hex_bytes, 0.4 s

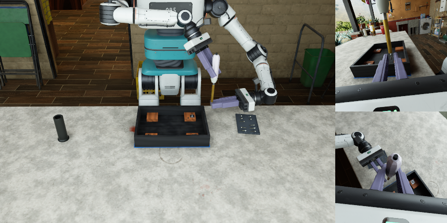R 200 526 1078, 51 76 -39, -61 0 -79, 28. L 208 682 1081, -99 10 -12, -12 0 99, 17. Base. Camera 781, 0 56 83, 100 0 0

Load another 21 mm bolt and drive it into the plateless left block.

800800800800800800FFA7E77F874B8007E4804E6B800800800
